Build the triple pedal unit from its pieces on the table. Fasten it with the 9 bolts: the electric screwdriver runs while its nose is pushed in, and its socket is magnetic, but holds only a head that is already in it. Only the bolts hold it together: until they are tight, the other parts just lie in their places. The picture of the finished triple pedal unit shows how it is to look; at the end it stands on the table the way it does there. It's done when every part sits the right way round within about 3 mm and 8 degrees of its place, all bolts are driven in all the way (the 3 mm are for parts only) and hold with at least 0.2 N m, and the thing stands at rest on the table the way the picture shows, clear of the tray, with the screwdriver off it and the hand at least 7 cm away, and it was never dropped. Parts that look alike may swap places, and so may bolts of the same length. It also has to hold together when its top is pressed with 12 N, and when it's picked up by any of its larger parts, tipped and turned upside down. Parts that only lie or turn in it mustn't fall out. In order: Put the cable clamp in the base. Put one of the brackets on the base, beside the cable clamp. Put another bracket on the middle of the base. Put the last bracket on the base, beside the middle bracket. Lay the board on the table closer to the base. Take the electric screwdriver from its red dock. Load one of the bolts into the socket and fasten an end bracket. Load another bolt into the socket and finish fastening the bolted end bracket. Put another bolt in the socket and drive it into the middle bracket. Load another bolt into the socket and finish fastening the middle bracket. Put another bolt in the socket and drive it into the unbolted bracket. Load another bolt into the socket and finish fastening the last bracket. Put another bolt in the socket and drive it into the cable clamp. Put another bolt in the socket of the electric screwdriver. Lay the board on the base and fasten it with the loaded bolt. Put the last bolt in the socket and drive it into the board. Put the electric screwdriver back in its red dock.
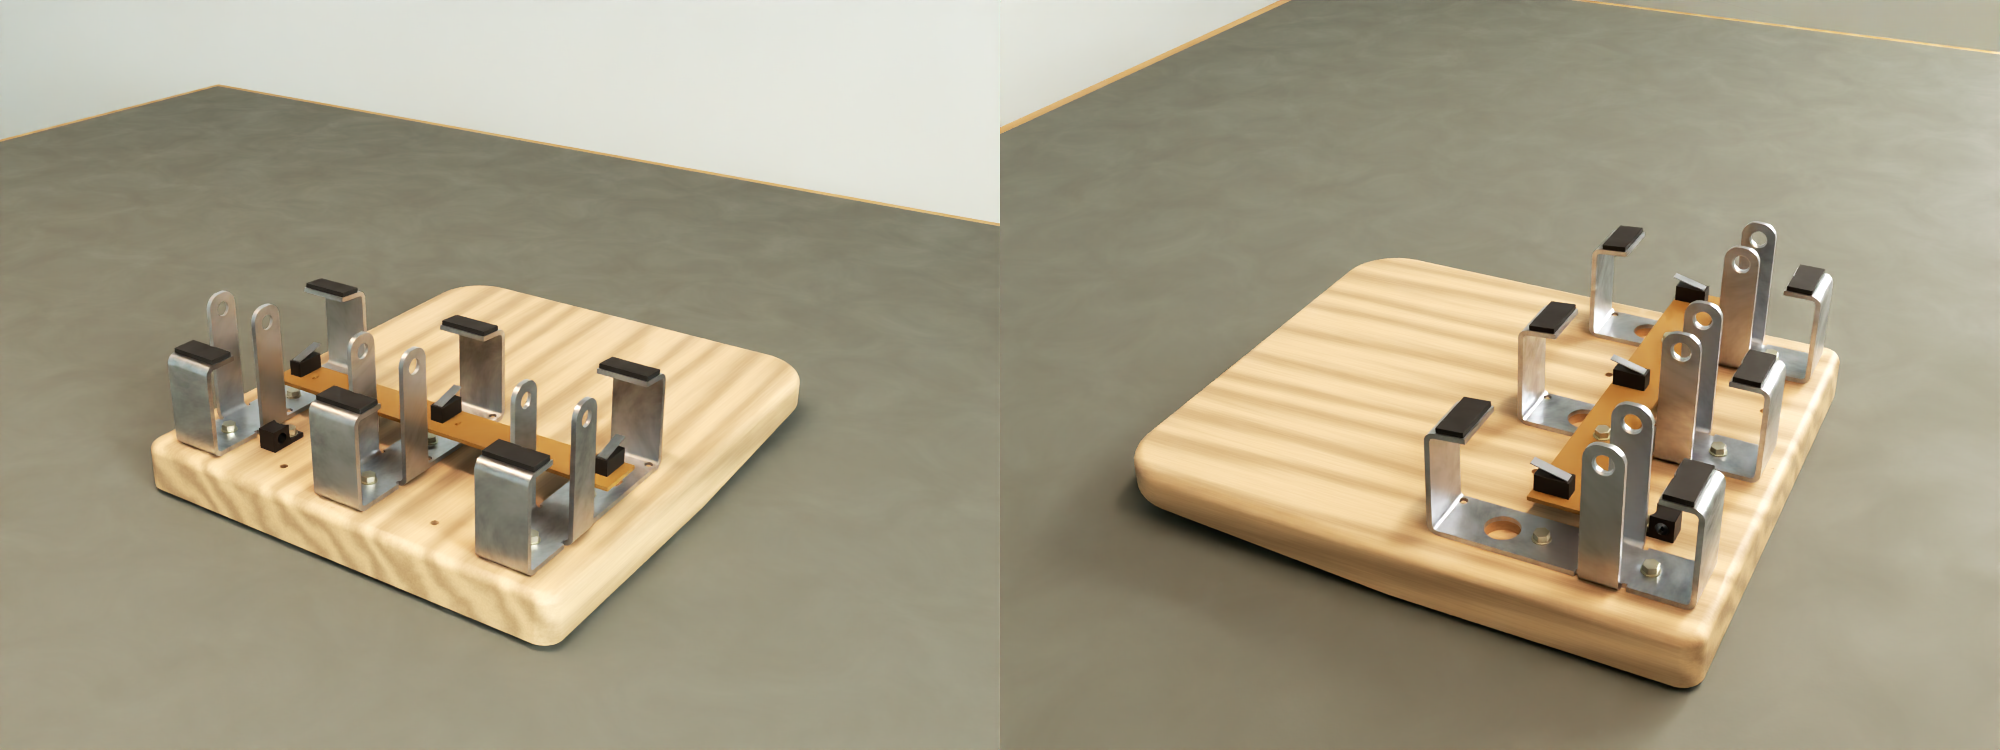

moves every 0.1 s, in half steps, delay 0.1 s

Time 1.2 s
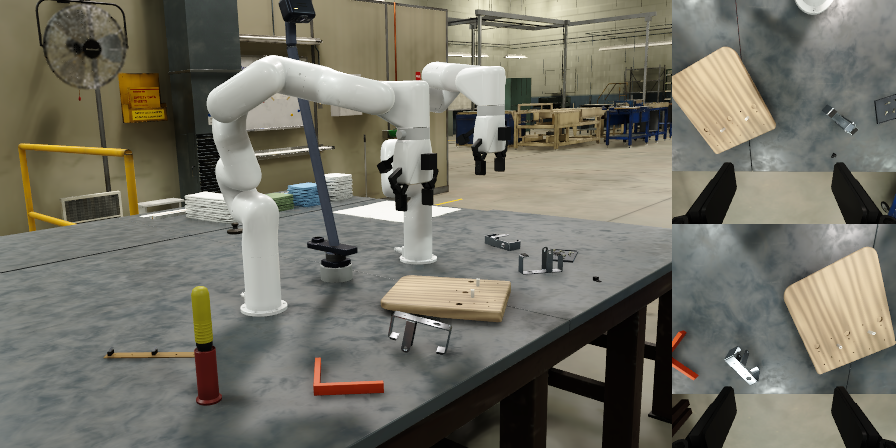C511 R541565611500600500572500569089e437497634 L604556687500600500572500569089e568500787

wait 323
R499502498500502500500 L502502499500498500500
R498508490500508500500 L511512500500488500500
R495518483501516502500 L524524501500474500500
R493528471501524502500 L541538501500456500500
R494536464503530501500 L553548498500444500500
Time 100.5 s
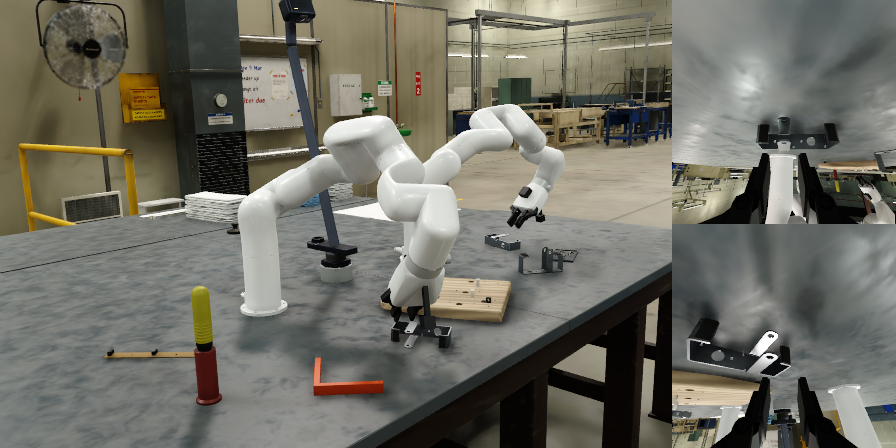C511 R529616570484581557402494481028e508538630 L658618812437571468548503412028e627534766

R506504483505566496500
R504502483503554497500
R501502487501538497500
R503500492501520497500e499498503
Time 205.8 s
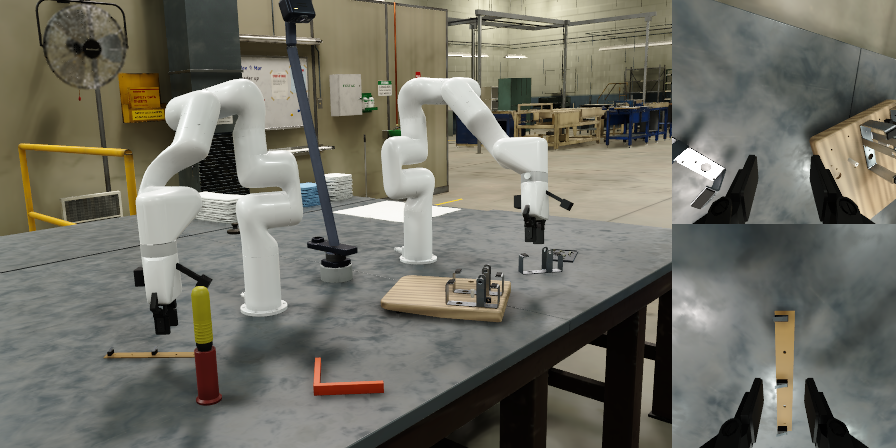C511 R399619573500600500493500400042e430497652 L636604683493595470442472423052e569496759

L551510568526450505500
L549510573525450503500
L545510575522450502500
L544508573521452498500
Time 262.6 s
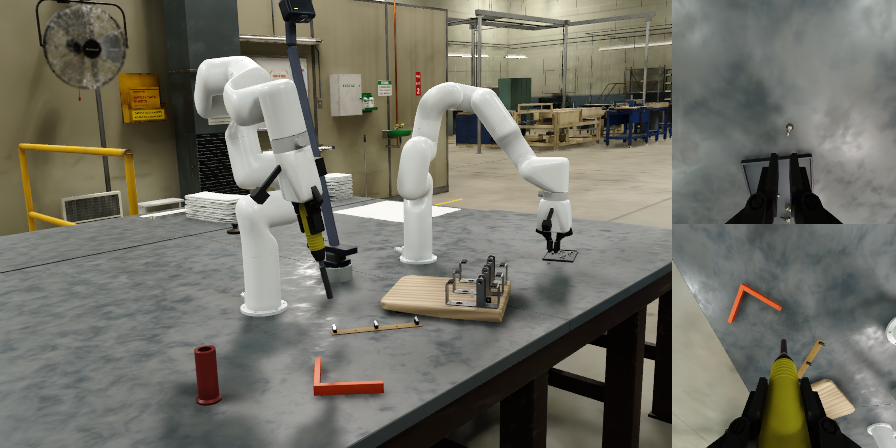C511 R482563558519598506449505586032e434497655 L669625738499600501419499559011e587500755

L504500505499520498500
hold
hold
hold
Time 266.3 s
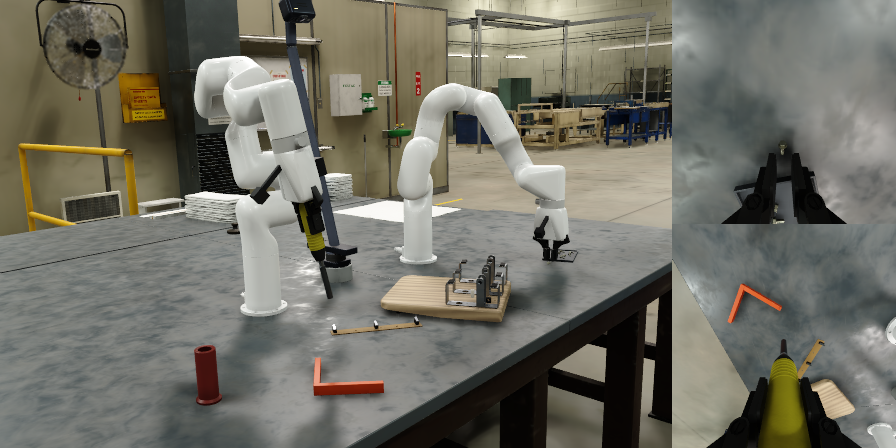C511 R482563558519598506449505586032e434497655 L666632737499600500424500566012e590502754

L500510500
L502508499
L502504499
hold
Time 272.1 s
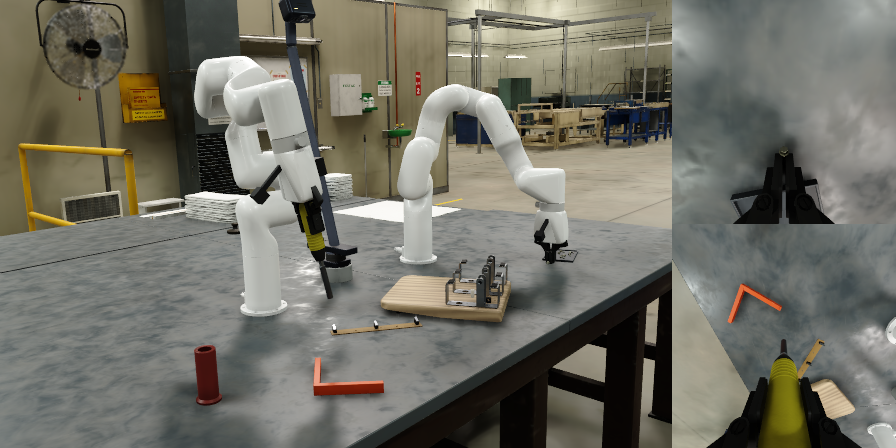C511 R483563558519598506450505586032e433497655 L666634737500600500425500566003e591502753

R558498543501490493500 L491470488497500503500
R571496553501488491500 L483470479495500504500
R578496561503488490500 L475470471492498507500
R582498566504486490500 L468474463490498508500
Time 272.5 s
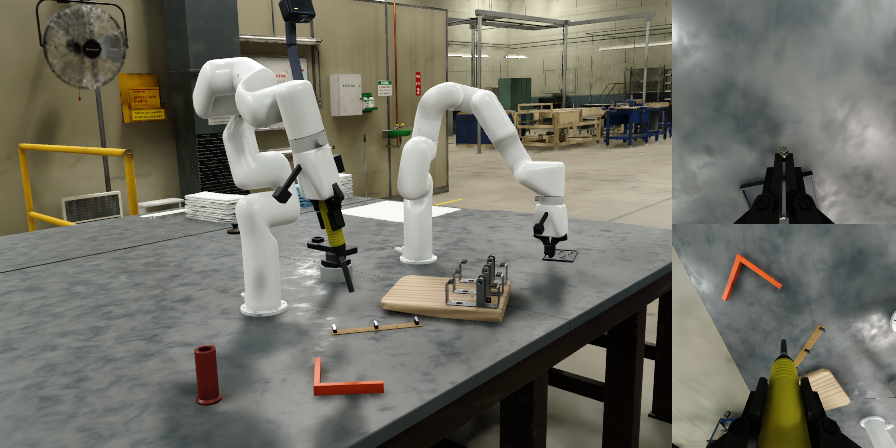C511 R494563567524597508444507583032e432497657 L664627734498600497425500566003e586500755

R580502565504486490500 L464478458489498511500
R582502566504486490500 L458482450487498512500
R583502568505486491500 L460486449487498512500
R584498565504486490500 L459488445487498512500
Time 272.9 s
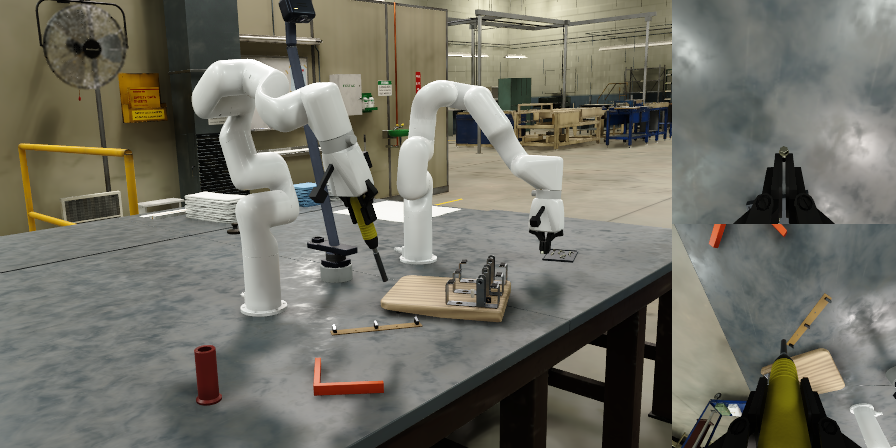C511 R512564581529595514436508577032e431497658 L657623725492599490423500564003e581498756

R583502562504488490500 L461486447487498512500
R583502562505488491500 L460486447487498512500
R583502562505486491500 L458484448487498510500
R581498558504486490500 L458484450487496510500
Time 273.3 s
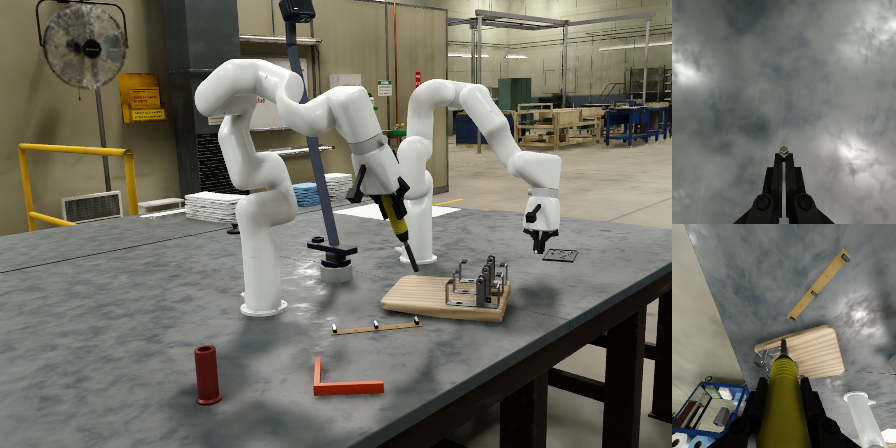C511 R529565595533592520430509570032e432497656 L648620714484597481422500563003e578498755

R582502560506486489500 L458484448487496512500
R582500560505488491500 L456484449487498512500
R582500560505488491500 L458482450485498510500
R584498563507486491500 L460484449485498510500
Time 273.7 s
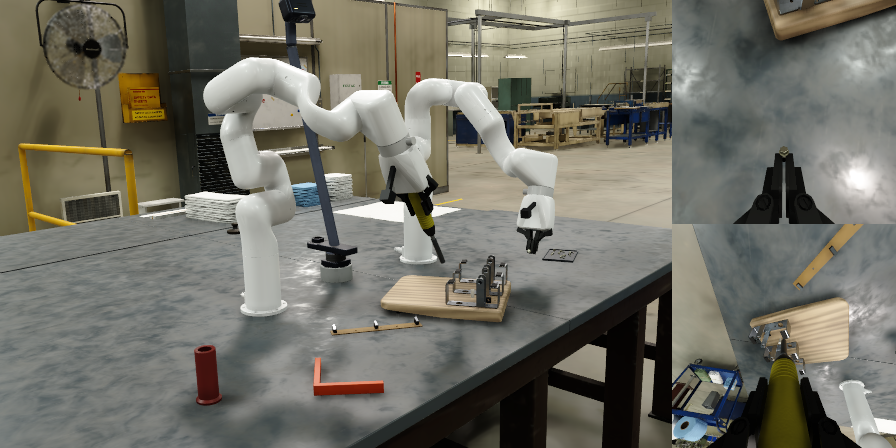C511 R544565606536589527424511564032e438496652 L640617704479594473421500561003e575497756

R581502562507486491500 L461484451487498512500
R582500564507486491500 L461484451488498509500
R582498566507488491500 L464486454488498509500
R579498563507488491500 L465490460490498508500
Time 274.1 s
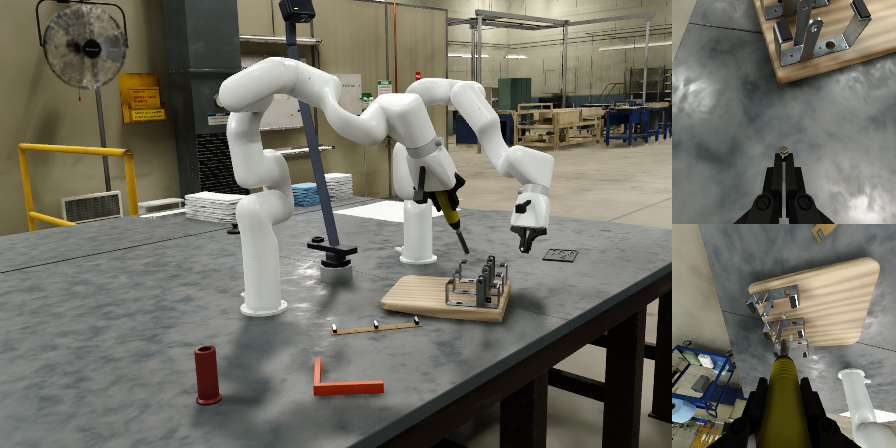C511 R562565620538586534419513557032e447496647 L632613694472589463420500560003e572497756

R581498562507486491500 L475490469490498506500
R581498562508486493500 L479490474491498506500
R581496562508488493500 L484494481495500504500
R575498558506488493500 L488496487497500503500
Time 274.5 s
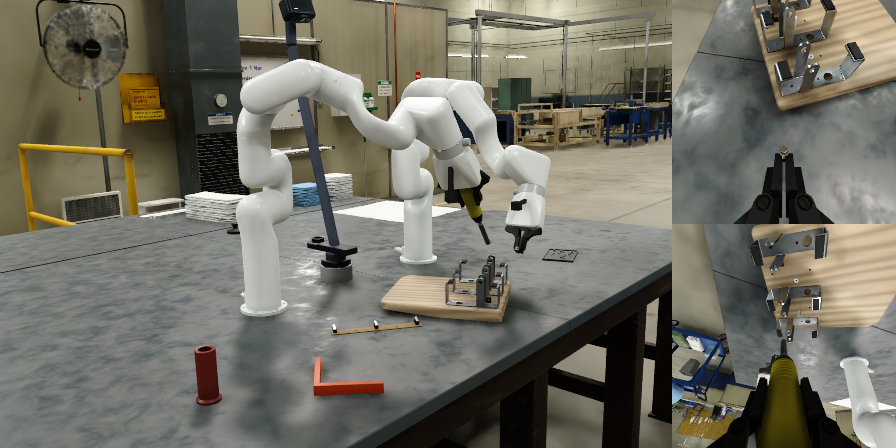C511 R581565636538581544414515548032e458497643 L625611685468584456419500559003e571496755

R569500554506488493500
R553500541506492493500
R540498529504494494500
R524498516
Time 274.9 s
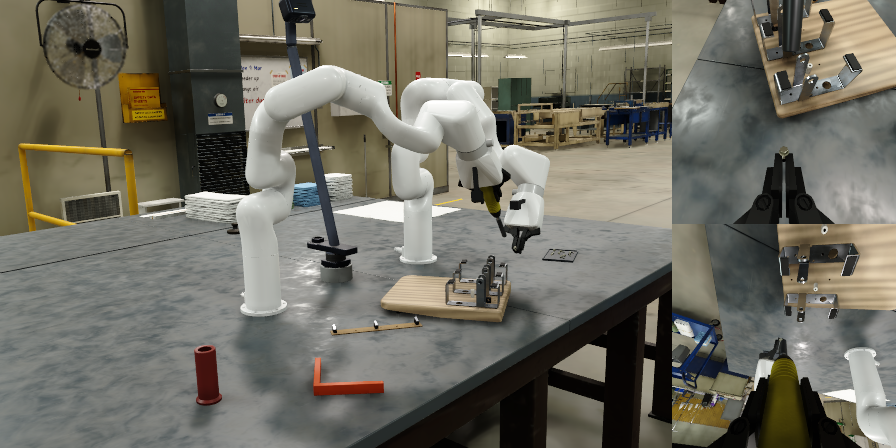C511 R595566647538578550411516542032e470501639 L624610683467583455419500559003e571496755

hold
R500498500502500499500
hold
R499498498
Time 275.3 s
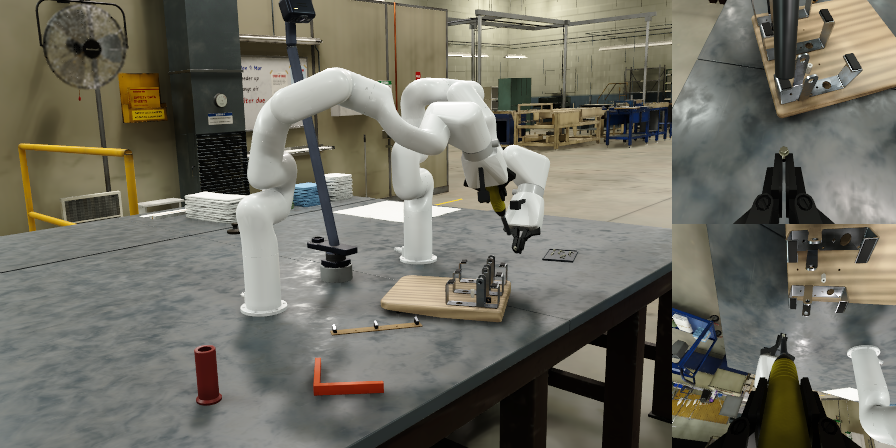C511 R598566649538577551410517541032e472502639 L624610684467583455419500559003e571496755

hold
hold
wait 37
R496500510497504497500
R492504523493508494500
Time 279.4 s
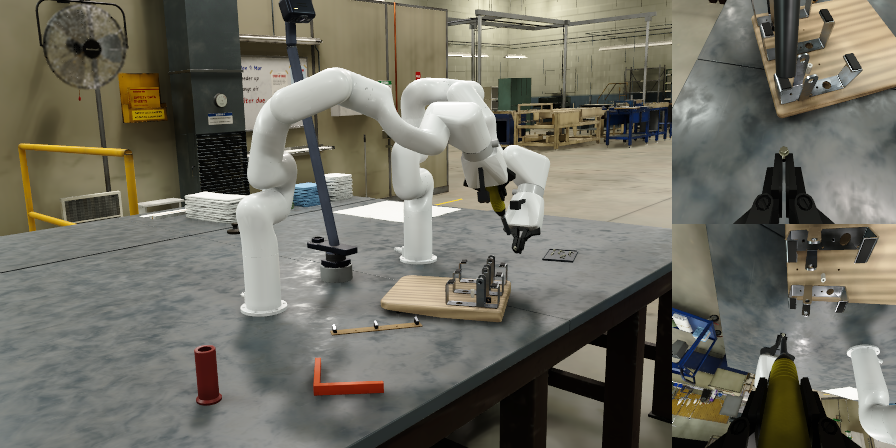C511 R598566649538577551411517541032e472502639 L624610684467583455419500559003e571496755

R487510544487512490500
R483516554482518488500
R485522560480518488500
R495526552483514490500
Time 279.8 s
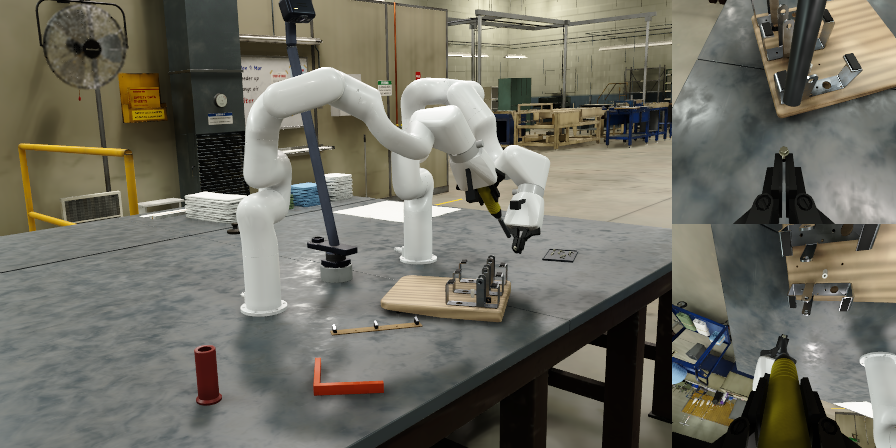C511 R595568659548578539417528547032e465499644 L624610684467583455419500559003e571496755

R504528533491508493500
R512522519
R509514507
R503506503
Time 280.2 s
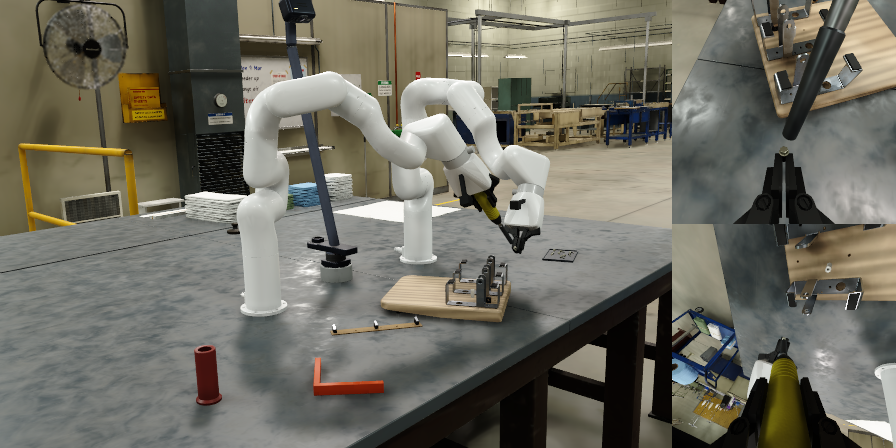C511 R597574665553578532420534550032e464499646 L624610684467583455419500559003e571496755

hold
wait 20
L499498498
L496494495499500498500
L493492492
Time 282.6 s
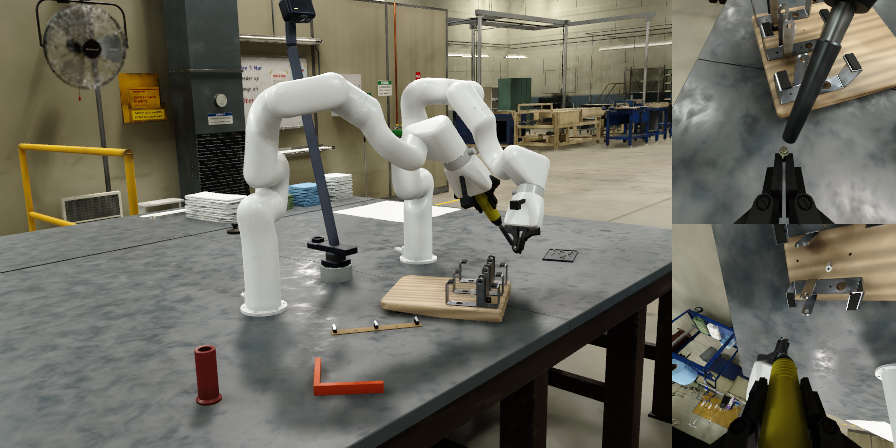C511 R597574665553578532420534550032e465499646 L624610684467583455419500559003e571496755

L491492493
L494492496
L497492497
L497494499
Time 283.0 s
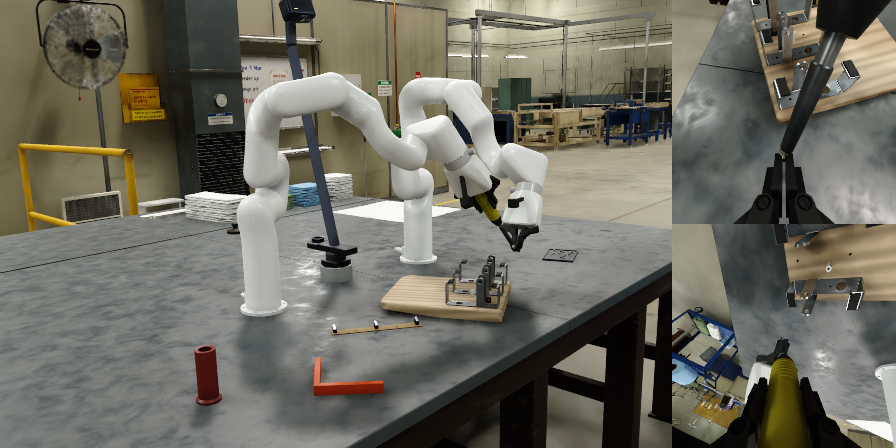C511 R597574665553578532420534550032e465499646 L622608682468583455419501559003e569496756

L497496499
L497498499
L498498501
L498498501
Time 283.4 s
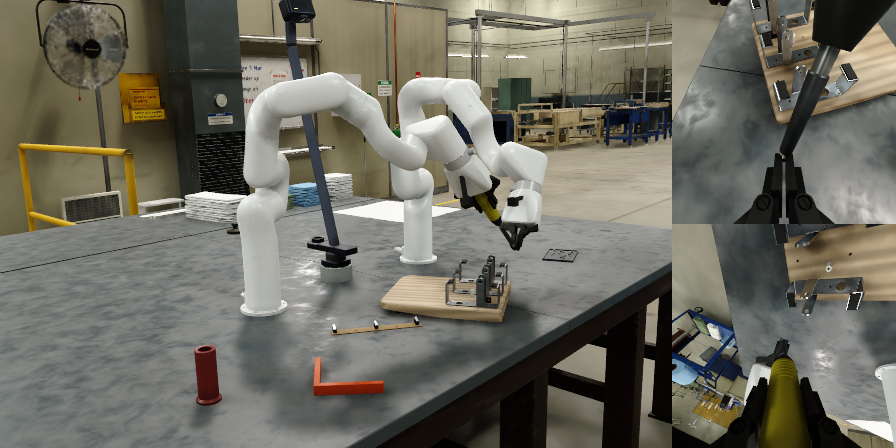C511 R597574665553578532420534550032e465499646 L622607682468583455419501559003e568496756

L499500503
L497500503
L495500504
L497500503499502498500
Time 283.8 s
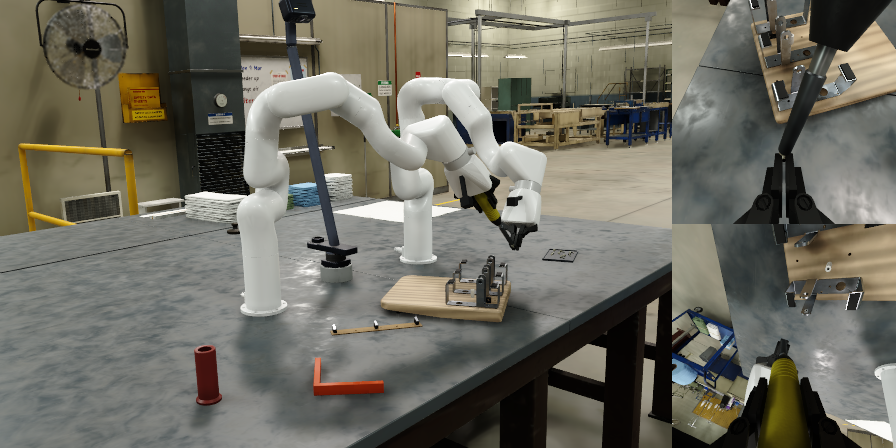C511 R597574665553578532420534550032e465499646 L621607682468583455419501559003e567496757

L499498503495506498500
L502498499490510496500
L501500497484516493500
L501502493481518490500
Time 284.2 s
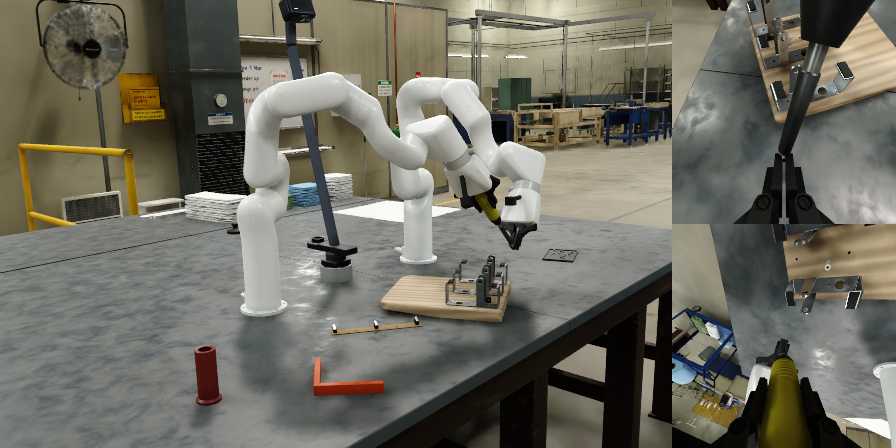C511 R597574665553578533420533549032e465499646 L621607683468582453421505561003e567496757

L501500493478518489500
L501500493484514491500
L500500496491508495500
L499498498497504499500
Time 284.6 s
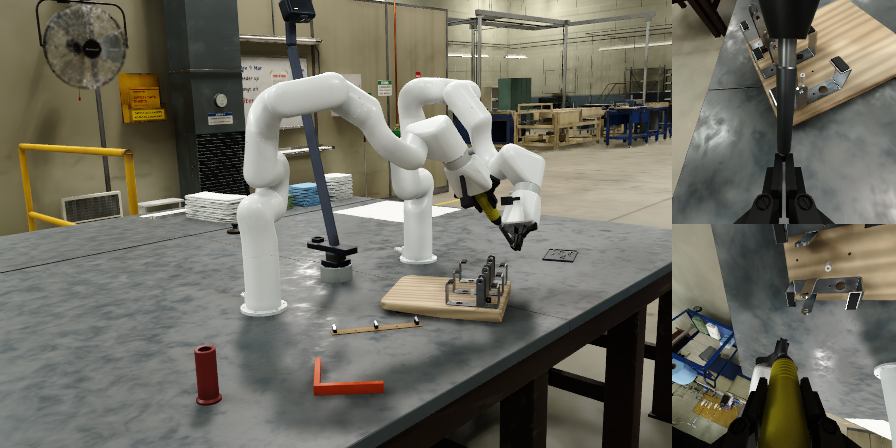C511 R597574665553578533420533550032e465499646 L622608681468578446430518569003e569496757

hold
hold
hold
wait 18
R501500502497496497500
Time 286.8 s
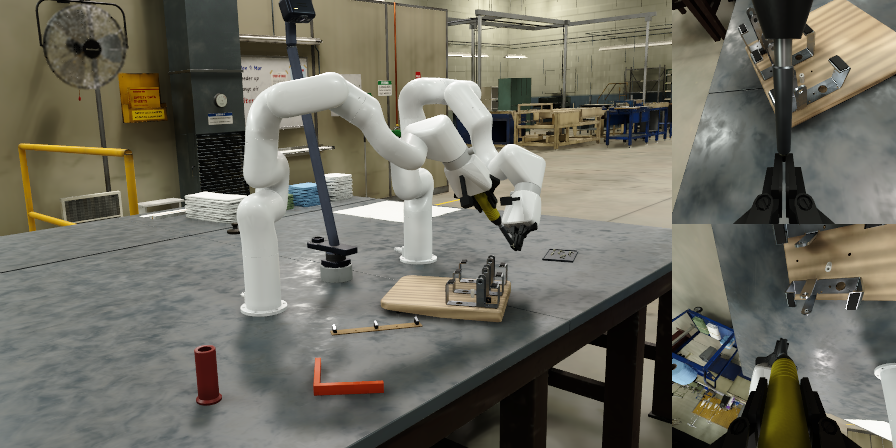C511 R597574665553578532420534550032e465499646 L622608681467578446431519570003e569496757

R501500502491488495500
R501502502486482493500
R501502502486482493500
R501502502488482492500
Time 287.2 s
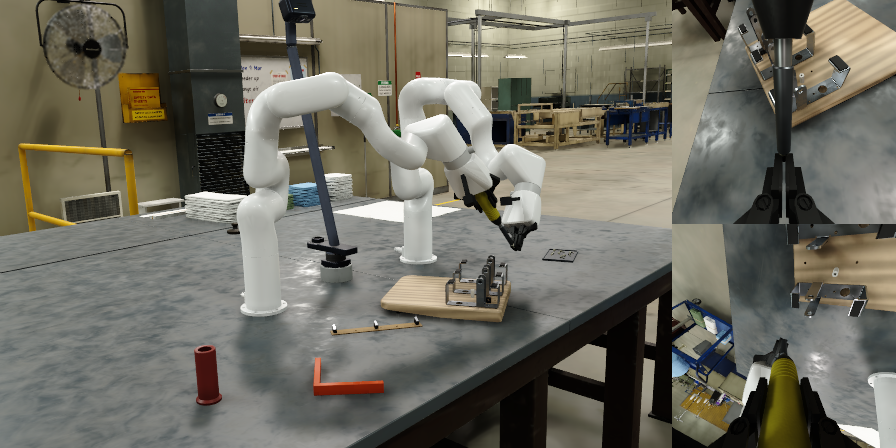C511 R597574665553579532418538542032e465499646 L622608681467578446431519570003e569496757

R502502499488482492500 L499498498
R503502501491486493500
hold
hold
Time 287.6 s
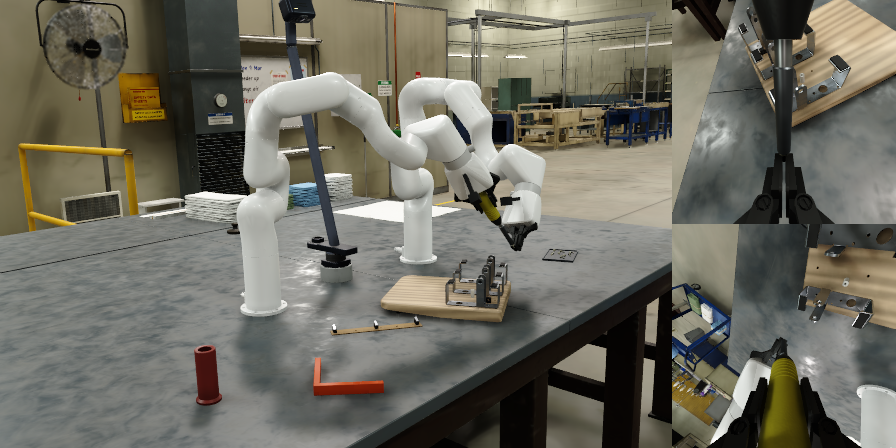C511 R597574665553578532416546527032e465499646 L622608681467578446431519569003e569496757

hold
R501500502
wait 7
R501500502495492498500
R501500502491486493500
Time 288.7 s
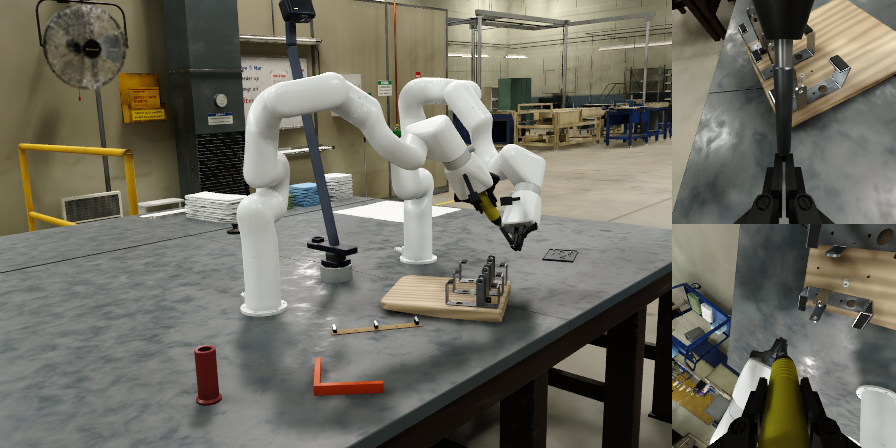C511 R597574665553578532415546527032e465499646 L622608681467578446431519570003e569496757

R500502500488482492500
R500500500488482492500
R500498500486482493500
R501498502488482492500
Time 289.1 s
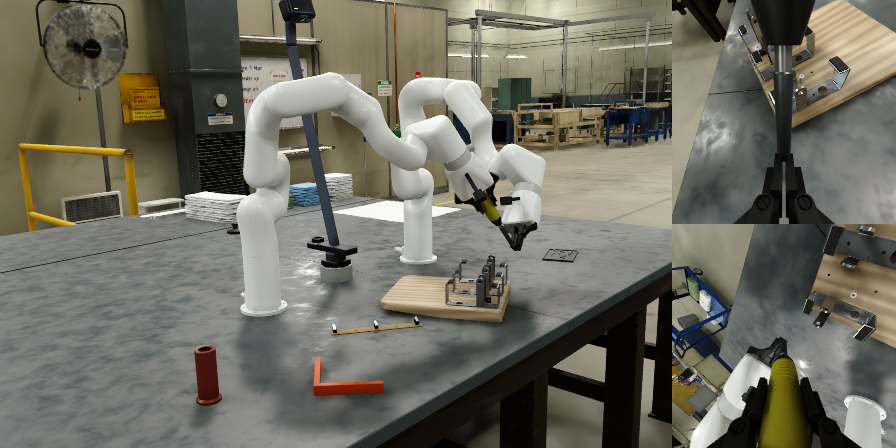C511 R597574665553578532416553511032e465499646 L622607681467577446431519570003e569496757

R500498500493488494500
R500498500497496499500
hold
hold
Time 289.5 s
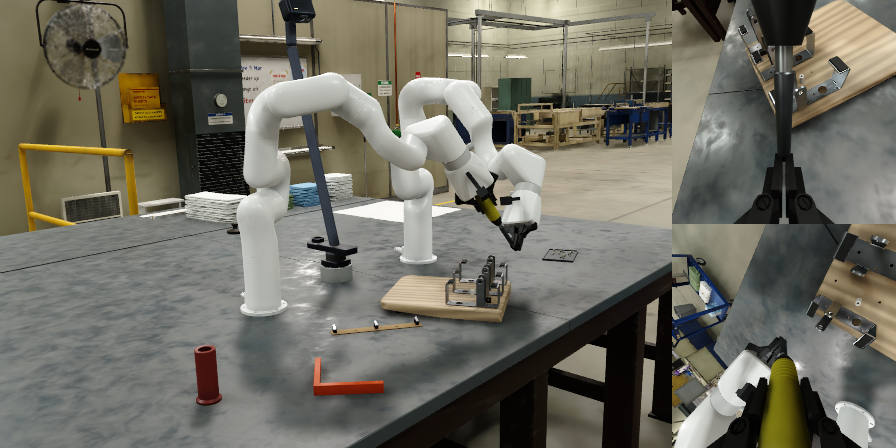C511 R597574665553579531417555503032e465499646 L622607681467577446431519570003e569496757

hold
hold
hold
hold
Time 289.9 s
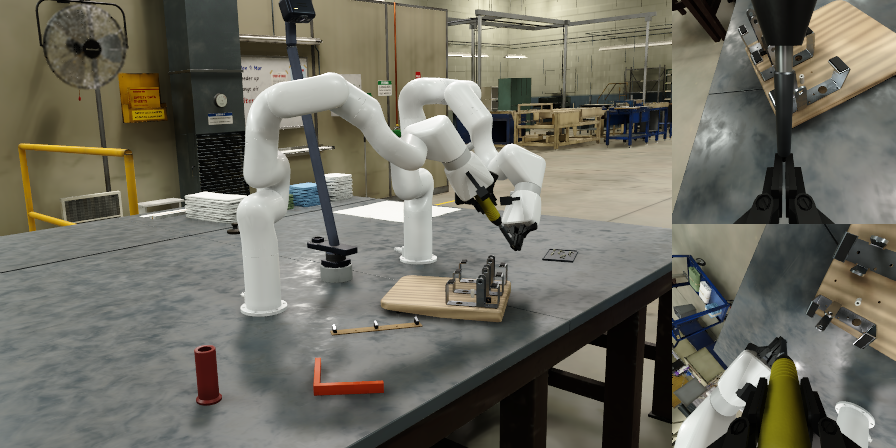C511 R597574665553579531417555503032e465499646 L622607681467577446431519570003e569496757

hold
hold
hold
L500502500500500500514
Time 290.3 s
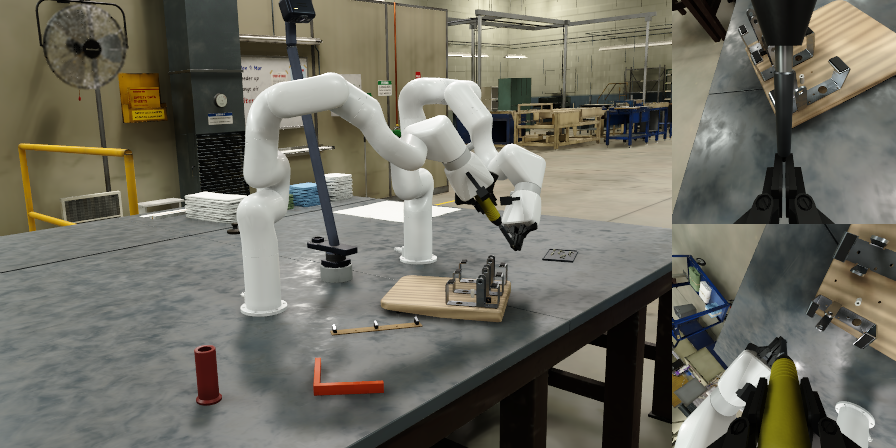C511 R597574665553578532417555503032e465499646 L622607681467577446431519570003e569496757

L500502500500500500505
hold
hold
L503500501
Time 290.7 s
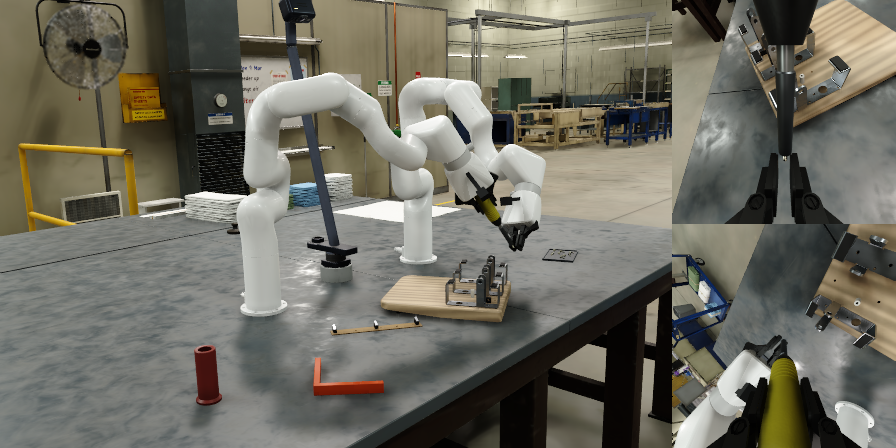C511 R597575665553579532417555503032e465499646 L622608681467577446431519570011e569496757

L507502508
L514504514
L517504515
L515502511
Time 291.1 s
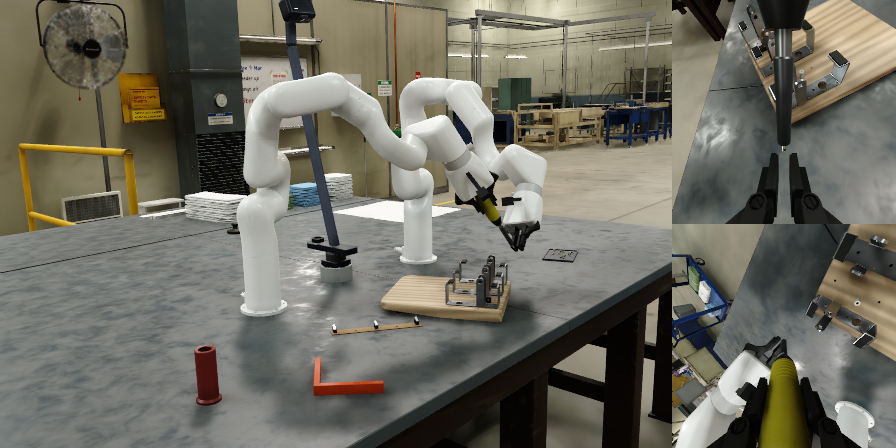C511 R597574665553579532417555503032e465499646 L624608683467577446431519570011e570496756

L509502507
hold
hold
hold
hold
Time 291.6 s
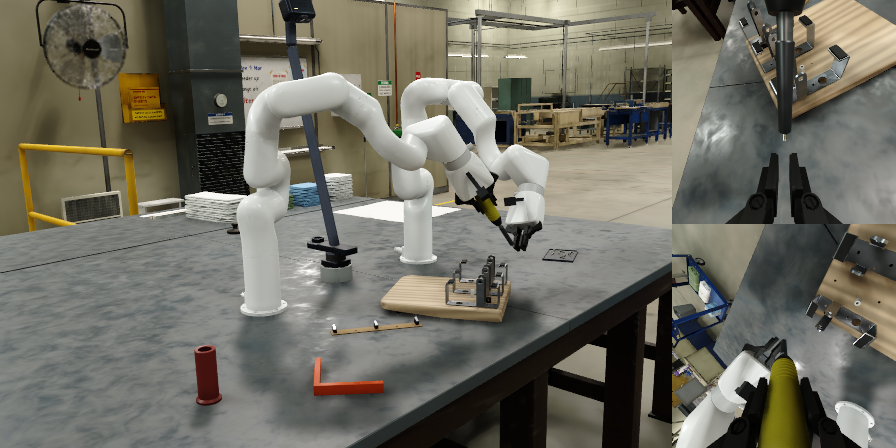C511 R597574665553579532417555503032e465499646 L625608684467577446431519570011e571496756

hold
hold
hold
hold
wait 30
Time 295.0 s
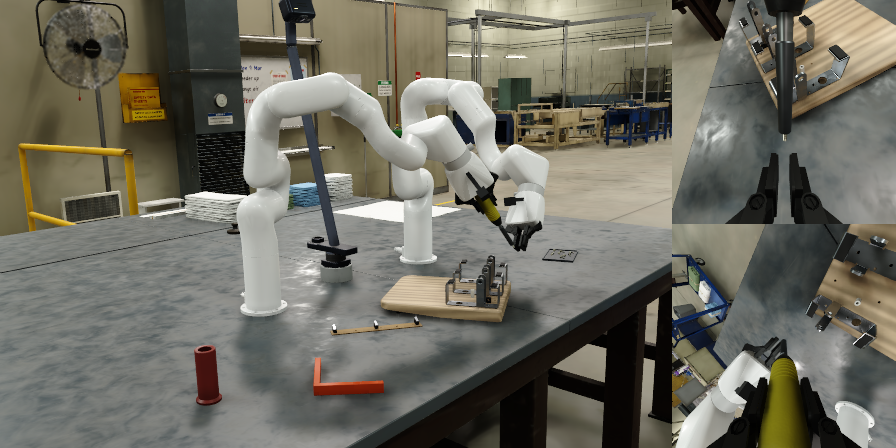C511 R597574665553579532417555503032e465499646 L625608684467577446431519570011e571496756

hold
hold
hold
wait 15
R497496499 L501494504500498500500
